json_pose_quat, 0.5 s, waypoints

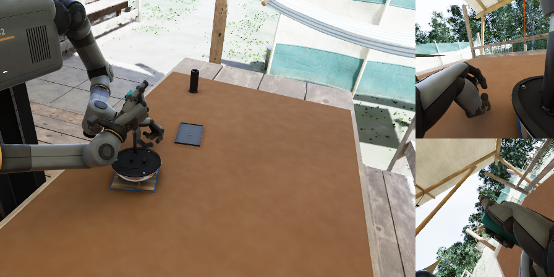R 445 98 1025, -67 66 33, 73 66 18, 0, tips 71 93 79, 24 36 85, 6 26 71, -12 23 63. L 482 176 798, 64 3 -77, -45 -80 -40, 2, tips 17 -33 108, 25 -59 109, 6 -44 75, -13 -40 67. Base. Camera 1046 -617 1478, -35 76 -55, 87 48 10
{"right": {"position": [0.445, 0.098, 1.025], "rotation": [0.722, -0.165, -0.553, -0.381], "gripper": 0.000, "thumb": [0.071, 0.093, 0.079], "index": [0.024, 0.036, 0.085], "middle": [0.006, 0.026, 0.071], "ring": [-0.012, 0.023, 0.063]}, "left": {"position": [0.482, 0.176, 0.798], "rotation": [0.119, -0.894, 0.292, -0.319], "gripper": 0.002, "thumb": [0.017, -0.033, 0.108], "index": [0.025, -0.059, 0.109], "middle": [0.006, -0.044, 0.075], "ring": [-0.013, -0.040, 0.067]}, "base": [0.000, 0.000, 0.000]}

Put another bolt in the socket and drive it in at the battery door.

{"right": {"position": [0.444, 0.098, 1.025], "rotation": [0.722, -0.166, -0.554, -0.380], "thumb": [0.066, 0.095, 0.079], "index": [0.024, 0.034, 0.079], "middle": [0.006, 0.026, 0.065], "ring": [-0.012, 0.025, 0.058]}, "left": {"position": [0.483, 0.177, 0.798], "gripper": 0.001, "thumb": [0.018, -0.033, 0.107], "index": [0.026, -0.059, 0.109]}}
